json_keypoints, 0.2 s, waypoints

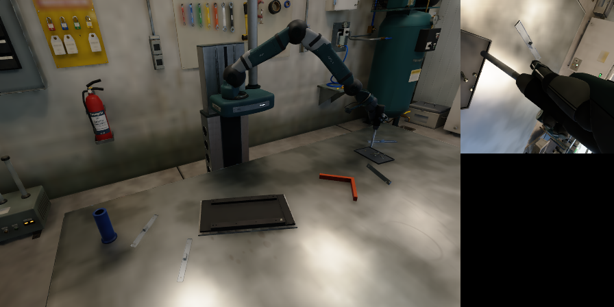R 541 543 152, 86 11 -50, -33 86 -38, 0, tips 67 96 77, 22 35 75, 5 34 71. Base. Camera 1212 -543 600, -81 35 -47, 42 91 -5
{"arm": {"points": [438.0, 530.1, 212.1, 544.3, 534.3, 155.8, 537.7, 551.5, 148.1], "thumb": [66.9, 95.7, 77.3], "index": [21.5, 35.2, 75.5], "middle": [4.8, 33.7, 71.1]}, "base": [0.0, 0.0, 0.000]}

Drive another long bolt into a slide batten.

{"arm": {"points": [421.0, 525.2, 212.2, 527.0, 530.3, 155.3, 520.2, 547.5, 147.6], "thumb": [64.1, 95.9, 79.4], "index": [21.9, 36.2, 67.6], "middle": [4.9, 36.8, 61.2]}}
